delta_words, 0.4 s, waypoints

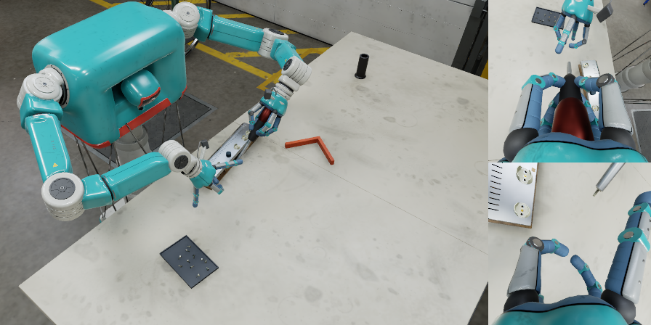R -72 1006 930, 52 82 26, 46 -1 -89, 9, tips 0 -11 111, 96 0 108, 0 11 111, -94 0 110. L 42 894 1052, -55 67 -50, -78 -62 4, 22, tips 0 18 120, 18 0 120, 0 -17 119, -18 0 120. Base. Camera 1091, 0 70 71, 100 0 0

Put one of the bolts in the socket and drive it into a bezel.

R left 39 down 12 near 72 tipnear 8 ccw 1 tipleft 8 close 9t500505497i496500504m500493496r502500501 L left 1 up 17 away 63 tipaway 3 cw 12 tipright 17 close 15t500480488i473506481m500523485r526506482 B500500500
